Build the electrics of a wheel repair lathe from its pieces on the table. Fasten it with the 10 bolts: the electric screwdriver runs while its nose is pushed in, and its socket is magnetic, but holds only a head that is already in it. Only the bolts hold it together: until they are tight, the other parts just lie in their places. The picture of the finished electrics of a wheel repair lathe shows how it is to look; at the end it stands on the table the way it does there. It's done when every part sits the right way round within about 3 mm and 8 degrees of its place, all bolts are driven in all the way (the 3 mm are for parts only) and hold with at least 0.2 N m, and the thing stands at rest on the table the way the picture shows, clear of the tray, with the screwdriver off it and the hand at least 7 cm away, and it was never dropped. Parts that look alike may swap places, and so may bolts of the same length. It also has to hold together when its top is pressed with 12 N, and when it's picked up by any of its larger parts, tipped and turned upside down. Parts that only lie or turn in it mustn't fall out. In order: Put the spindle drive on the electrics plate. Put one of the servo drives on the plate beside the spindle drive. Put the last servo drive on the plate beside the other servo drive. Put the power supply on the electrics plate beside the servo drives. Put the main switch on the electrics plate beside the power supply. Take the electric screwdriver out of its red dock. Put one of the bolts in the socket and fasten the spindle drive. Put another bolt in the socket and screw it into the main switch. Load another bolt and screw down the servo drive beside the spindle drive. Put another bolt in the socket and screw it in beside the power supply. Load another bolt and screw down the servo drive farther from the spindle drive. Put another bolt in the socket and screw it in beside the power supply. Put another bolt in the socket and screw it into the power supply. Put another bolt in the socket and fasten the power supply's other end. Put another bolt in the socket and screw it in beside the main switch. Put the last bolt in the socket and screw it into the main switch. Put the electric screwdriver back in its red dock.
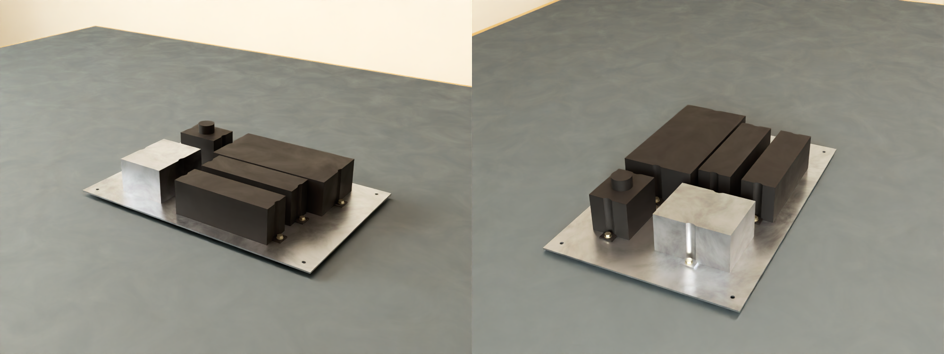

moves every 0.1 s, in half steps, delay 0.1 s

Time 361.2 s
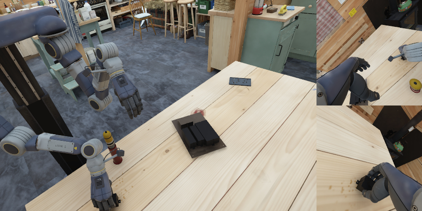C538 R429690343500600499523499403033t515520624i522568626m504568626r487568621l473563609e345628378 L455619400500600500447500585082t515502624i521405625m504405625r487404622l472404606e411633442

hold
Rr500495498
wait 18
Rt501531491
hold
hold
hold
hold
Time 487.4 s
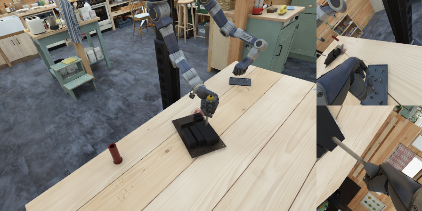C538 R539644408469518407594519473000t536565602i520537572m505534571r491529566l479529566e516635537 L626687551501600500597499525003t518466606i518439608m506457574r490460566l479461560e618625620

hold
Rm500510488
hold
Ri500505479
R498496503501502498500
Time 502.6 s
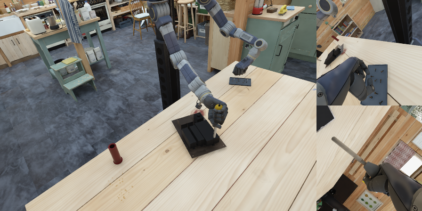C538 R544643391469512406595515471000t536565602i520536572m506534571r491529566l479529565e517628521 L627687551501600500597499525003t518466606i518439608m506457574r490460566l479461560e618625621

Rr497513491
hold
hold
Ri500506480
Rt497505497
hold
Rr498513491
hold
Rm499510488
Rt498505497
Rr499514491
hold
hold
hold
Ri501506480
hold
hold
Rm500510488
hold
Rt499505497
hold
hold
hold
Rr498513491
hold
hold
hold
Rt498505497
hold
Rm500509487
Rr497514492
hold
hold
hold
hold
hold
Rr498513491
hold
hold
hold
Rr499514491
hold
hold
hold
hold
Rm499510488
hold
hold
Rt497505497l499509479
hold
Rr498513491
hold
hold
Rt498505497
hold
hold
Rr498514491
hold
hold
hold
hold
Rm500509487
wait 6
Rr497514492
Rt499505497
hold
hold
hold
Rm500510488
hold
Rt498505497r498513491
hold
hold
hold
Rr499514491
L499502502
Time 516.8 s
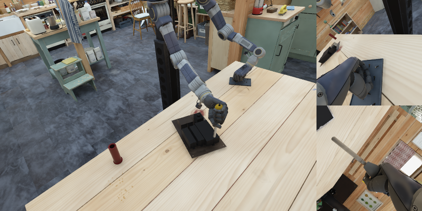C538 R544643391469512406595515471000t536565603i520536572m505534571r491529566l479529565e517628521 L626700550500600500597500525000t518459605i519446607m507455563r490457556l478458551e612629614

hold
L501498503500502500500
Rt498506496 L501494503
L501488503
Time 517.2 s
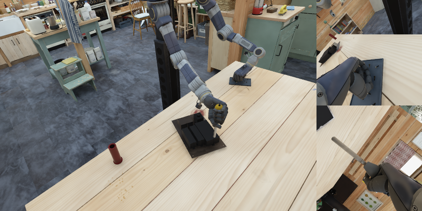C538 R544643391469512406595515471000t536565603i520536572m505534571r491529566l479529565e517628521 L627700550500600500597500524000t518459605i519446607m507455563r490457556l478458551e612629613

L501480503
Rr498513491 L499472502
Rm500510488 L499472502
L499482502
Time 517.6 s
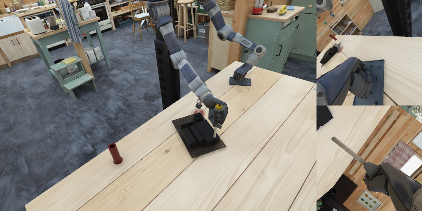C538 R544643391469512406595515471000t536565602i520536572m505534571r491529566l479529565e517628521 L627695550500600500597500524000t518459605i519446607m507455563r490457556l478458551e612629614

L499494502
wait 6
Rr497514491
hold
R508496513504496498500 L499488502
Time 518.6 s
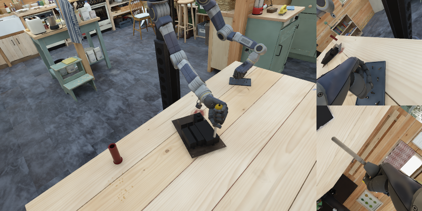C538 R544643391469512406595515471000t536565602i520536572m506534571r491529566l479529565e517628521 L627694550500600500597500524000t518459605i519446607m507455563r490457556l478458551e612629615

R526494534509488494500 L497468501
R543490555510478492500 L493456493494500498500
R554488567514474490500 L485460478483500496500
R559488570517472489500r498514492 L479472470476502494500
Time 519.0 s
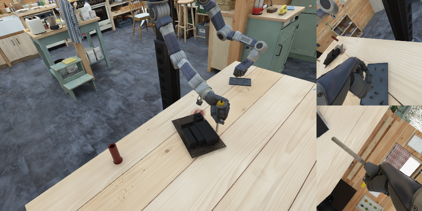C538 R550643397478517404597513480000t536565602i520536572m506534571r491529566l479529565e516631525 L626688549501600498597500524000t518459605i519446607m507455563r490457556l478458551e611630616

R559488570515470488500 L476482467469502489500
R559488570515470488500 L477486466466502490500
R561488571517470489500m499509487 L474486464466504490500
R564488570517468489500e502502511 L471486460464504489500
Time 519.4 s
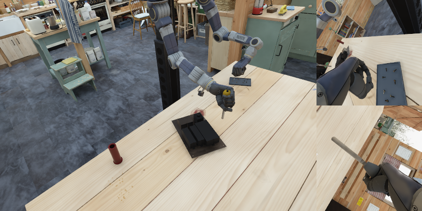C538 R566641414504530405600505506000t536565602i520536572m506534571r491530566l479529565e513634532 L621683540508596473597498522000t518459605i519446607m507455563r490457556l478458551e603634620

R565490569515468488500r499513491l500510479 L471488460464502489500
R563490568515470488500 L471488460464502489500
R562490569517470489500 L472488458464502489500
R561490568517470489500 L474488456463502490500
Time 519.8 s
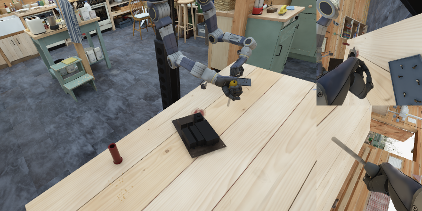C538 R581640429528539412596495528000t536565602i520536572m505534571r491530566l479529565e513635534 L615680529515585449598496521000t518459605i519446607m507455563r490457556l478458551e594637622

R562490567514470490500 L474488459465504491500
R562488567514470490500t498505496 L474490459466504490500
R561490568517470489500l499509479 L472490458464502489500t502485490
R561492568517470489500 L475490462468502491500
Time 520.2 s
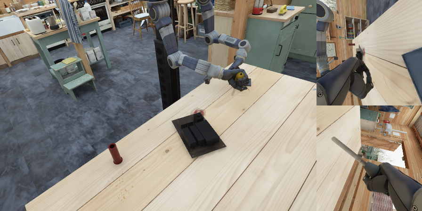C538 R593638442547544423588485546000t536565602i520536572m505534571r491530566l479529565e514635534 L611678520518570431598494520000t518459605i519446607m507455563r490457556l478458551e589639623

R561490568515470491500 L479490470472502491500
R561488568515468491500 L484492477478502493500i503515489
R560490565517468489500 L489496483484500495500
R553496561514472490500 L493498488488500497500
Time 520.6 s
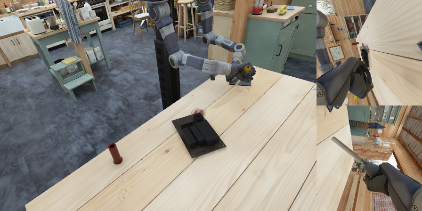C538 R608637457566547442574473562000t536566601i520536572m505534571r491530566l479529565e517633532 L606675512521553418598492520000t518459605i519446607m507455563r490457556l478458551e585639624

R541506558513476492500m500510487 L493498493
R527518554509484494500 L492496497496500499500
R516526549504492498500 L494496498497500498500
R505530539t498504498
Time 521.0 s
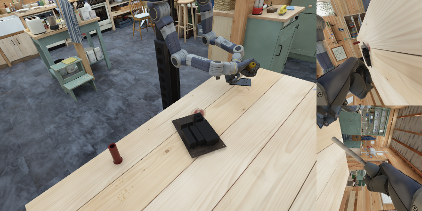C538 R618638470578546459560462571000t536566601i520536572m505534571r491530566l479529565e520632532 L605675510522547415597492521000t518459605i519446607m507455563r490457556l478458551e584640624

R499528531 L499498502498502499500
R495524523
R496516517
R497512512
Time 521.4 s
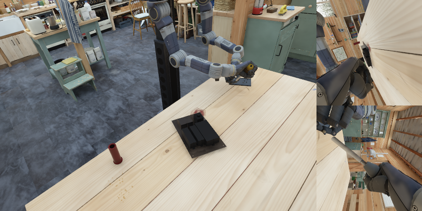C538 R619645478579546460559462571000t536565601i520536572m505534571r491530566l479529565e517635537 L605675510522546414598491520000t518459605i519446607m507455563r490457556l478458551e584640624

R497508508r498513491
R497504505501500503500
R498500503
R499500504
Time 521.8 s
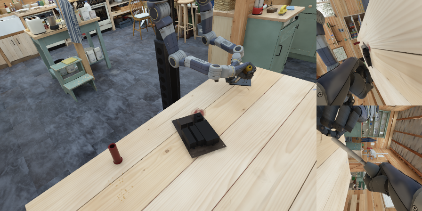C538 R618647479579547460559463571000t536565601i520536572m505534571r491529566l479529565e516635538 L605675510522546414598491520000t518459605i519446607m507455563r490457556l478458551e584640624

Rt498504498
hold
hold
R497496501
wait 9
Lt503485490
hold
hold
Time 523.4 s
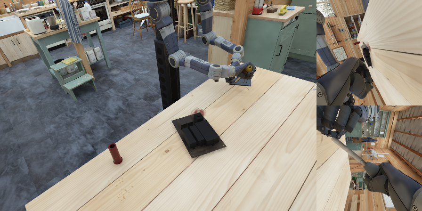C538 R619647479578547460559463571000t536565602i520536572m506534571r491529566l479529565e516635538 L605675510522546414598491520000t518459605i519446607m507455563r490457556l478458551e584640624

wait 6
Rm500510488
hold
hold
hold
hold
hold
Rt498505498
hold
hold
hold
hold
Rt498505496l500510479
Rm500509487
hold
Rt498505497
hold
hold
Rl499510479
hold
hold
hold
R498504503
R495510504
R494510506
R494506506
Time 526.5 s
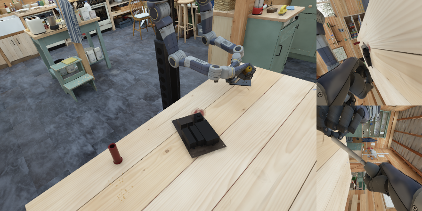C538 R618649479578547460559463571000t536565602i520536572m506534571r491529566l479529565e516635538 L605675510522546414598491520000t518459605i519446607m507455563r490457556l478458551e584640624

R498502506
hold
R503500507
R503500507 L499496502
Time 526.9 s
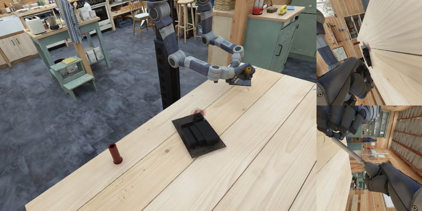C538 R618650480578547460559462571000t536565602i520536572m506534571r491529566l479529565e516635538 L605675510522546414598491520000t518459605i519446607m507455563r490457556l478458551e584640624

R500502507
R501502506m499510488
hold
R501500506
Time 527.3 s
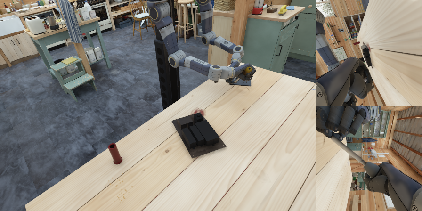C538 R619650481578548460559462571000t536565602i520536572m505534571r491529566l479529565e516635538 L605675510522546414598491520000t519459605i519446607m507455563r490457556l478458551e584640624

R498498503
Rl499509479
R495496504
R494494506 Li504515488
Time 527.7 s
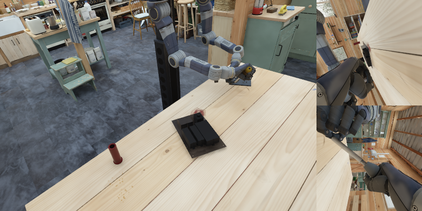C538 R619650481578548460559462571000t536565602i520536572m505534571r491529566l479529565e516636539 L605675510522546414598491520000t519459605i519446607m507455563r490457556l478458551e584640624

hold
R497496505
R497496505m500509487 Lt501485491
hold
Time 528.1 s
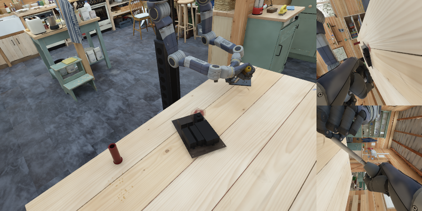C538 R618650481578547460559463571000t536565602i520536572m505534571r491529566l479529565e515636539 L605675510522546414598491520000t519459605i519446607m507455563r490457556l478458551e584640624

L500498500
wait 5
Rr499513491
hold
Rl500510479 Lt500485490
hold
hold
R498496506
Lt500485491
R498496506
Li504516488
Rl499510479
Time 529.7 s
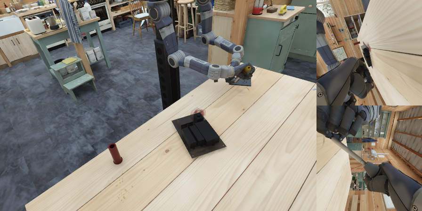C538 R618649481578547459559463572000t536565602i520536572m505534571r491529566l479529565e515636539 L605675510522546414598491520000t519459605i519446607m507455563r490457556l478458551e584640624

Rr498513491
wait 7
Rm500510488
L500498500509500501500
R499498504i502506480 L500496500521500501500
R501498503 L500496500528498501500
R499500502 L501496498529498503500
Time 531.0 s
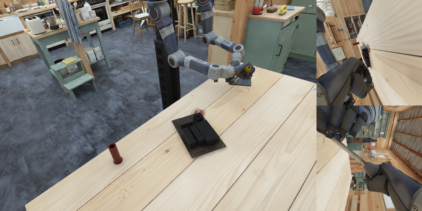C538 R619649481578547459559463572000t536565602i520536572m506534571r491529566l479529565e515636539 L605675510521554419598490519000t519459606i519446607m507455563r490457556l478458551e588639622

Ri501506480 L500496500529500503500e553486477
L500496500531500501500
R496500502499506504500 L500496500524494496500
R493502500501514510500 L497498501511486490500
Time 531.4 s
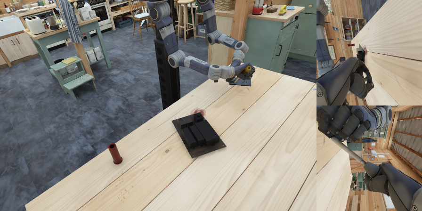C538 R619650481578547459560463571000t536565602i520536572m506534571r491529566l479529565e515636539 L605675510521571433598487517000t519459606i519446607m507455563r490457556l478458551e596636618

R491502499500518514500 L497498501502482487500t500485490
R491500499499520516500 L496498502501480484500
R491500499499520516500 L499496502501478484500
R489502498499520516500m500509487 L497498501501478484500i504516487
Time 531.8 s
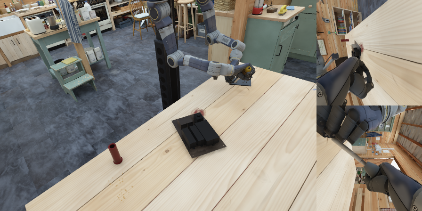C538 R617651480567555449572471563000t536565602i520536572m506534571r491529566l479529565e513637542 L605675511537570439593477530000t519459606i519446607m507455563r490457556l478458551e591638620

R489502498497522515500 L498498499501480484500
R488500500497522515500 L498498499501480484500
R488500500499520516500 L497498501501480484500
R490500501499520516500 L497496501501480484500
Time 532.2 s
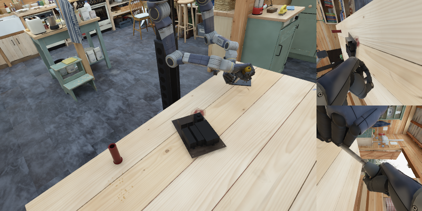C538 R614652478551561439584481551000t536565602i520536572m506534571r491529566l479529565e511638544 L605675511554565447584466543000t518459606i519446607m507455563r490457556l478458551e587639621

R490500501497520515500 L497498501503480485500
R490500501497520515500 L498498499503482485500t500485490
R490500501498514511500 L498496499500488488500
R496498502499506504500l499510480
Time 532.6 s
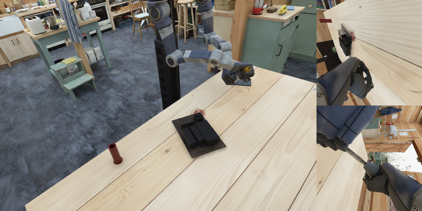C538 R612653477535565433592491539000t536565602i520536572m506534571r491529566l479529565e512638546 L606675511568559456573457553000t518459606i519446607m507455563r490457556l478458551e586639620

R498500503
hold
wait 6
L499498502t500487492i504515489
Ri500506480 Lt500494496i502507495
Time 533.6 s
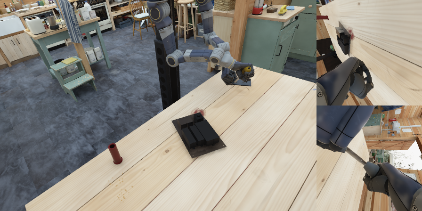C538 R612653477534566432592492538000t536565602i520536572m506534571r491529566l479529565e513638546 L606675511569558457572456554000t518459606i519446607m507455563r490457556l478458551e585639621

Lt500501500i500499500
Lt500502500i499498500
Lt500503500i499497500
Ri501506480 Lt499505500i499496500
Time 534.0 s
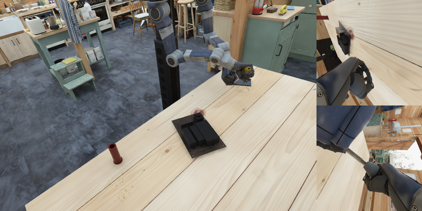C538 R612653477534565432592492538000t536565602i519536572m506534571r491529566l479529565e512638546 L606674511569558457572456554000t519460606i519444607m507455563r490457556l478458551e585639621

Lt499506501i499495500m500501504r500501502l500501501
Lt499505500i499495500m500501506r500502506l501502505
Li499496501m500500506r500501504l500501503
L499500502t500501500i500499500m500500506r500503504l501501505
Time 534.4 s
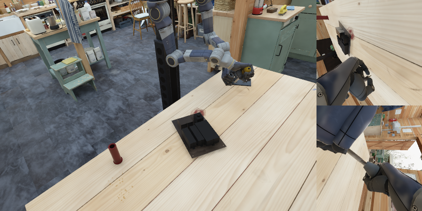C538 R612653477534565432592492538000t536565602i520536572m506534571r491529566l479529565e512638546 L606674511569558457572456554004t518466606i518439607m507456568r490459560l478460555e586639620

Rm499510488 Li500501500m500501505r500502504l500501504
R498492499 Lm500500502
R499488494l500510480e511498502 Lm500500502
R499482490 Lr500499502l500500501
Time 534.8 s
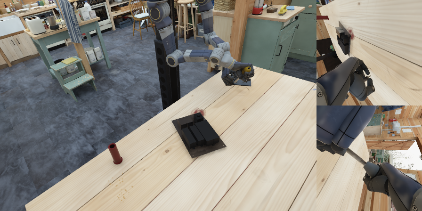C538 R612652476534565432592492538000t536565602i520536572m505534571r491529566l479529565e513638546 L606674511569558457572456554004t518467606i518439607m507456572r490461564l478461558e586639620

R498480489
R497484491 Lm499500501
hold
Lm500500501
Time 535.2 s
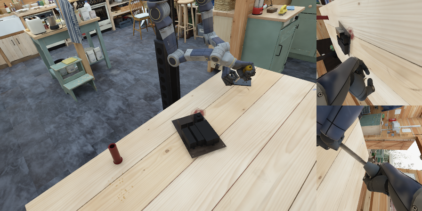C538 R612649474534565432592492538000t536565602i520536572m505534571r491529566l479529565e515637545 L606674511569559457572456554004t518467606i518439607m506456574r490460566l478461559e586639620

R499496502
hold
hold
Rm500509487l499510480
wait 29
Rm500510488l500510480
hold
hold
hold
hold
hold
hold
hold
hold
Ri502506480
hold
hold
Rt498505497i501506480r498514492
Rl499510481
hold
Rm500509487
hold
Rr498513491
hold
hold
hold
hold
hold
R497494501 L498498503
R496478488 L496496517502502504500t500498499i500502499m500500499r500500499l501500500
R493460471 L495494530506504506500t500495498i501504498m500500497r500500497l501500497
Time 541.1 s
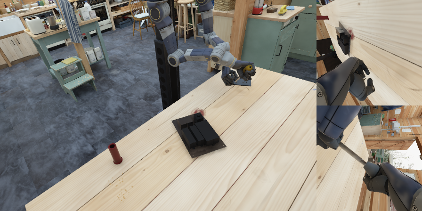C538 R611648473534565432592492538000t536565601i520536572m506534571r491530566l479529565e516637544 L605674512568560457573456553003t518466606i518440607m507456574r490460566l478461559e585639621

R473464465494508501500 L501498534512510510500t500500501i500500501m499500500r500500501l500500501
R450478467486518503500m499509487 L510504533519516515500t500502501i500499501m500500501l500500501
R430492471482526505500r499513491 L519506534524518518500m500500502r500500502
R424498474481528504500 L520508535524518518500t500501500
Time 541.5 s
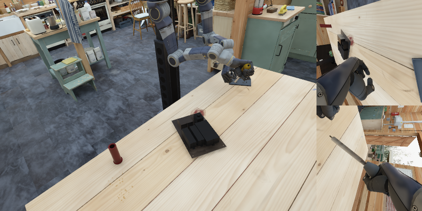C538 R604643466526560425595496530000t536565601i520536572m505534571r491530566l479529565e515637544 L606675518558569458580458542003t518466606i518440608m506456574r490460566l479461559e585640622

R419502474481528504500 L522508536523518520500
R414502470480528506500 L524510537523518520500
R414502470480528506500 L524510537524518518500
R417504474480528506500 L524510537524518518500
